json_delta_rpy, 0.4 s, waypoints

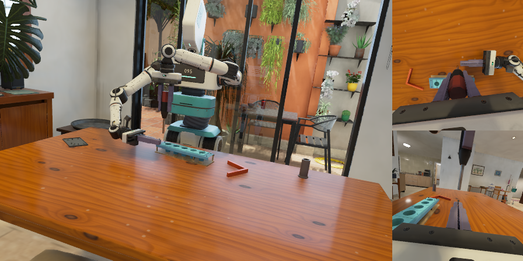R 518 23 102, 9 100 0, 100 -9 0, 2. L 518 48 270, -2 1 -100, 2 -100 -1, 34. Base. Camera 1725 634 500, -92 -32 -23, -35 93 10

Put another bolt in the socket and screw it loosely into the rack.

{"right": {"position": {"x": 1.6, "y": 17.9, "z": 2.6}, "rotation": {"roll": 0.4, "pitch": -0.2, "yaw": 0.1}, "grip": 0.00}, "left": {"position": {"x": -0.2, "y": 0.1, "z": 1.4}, "grip": 0.00}}
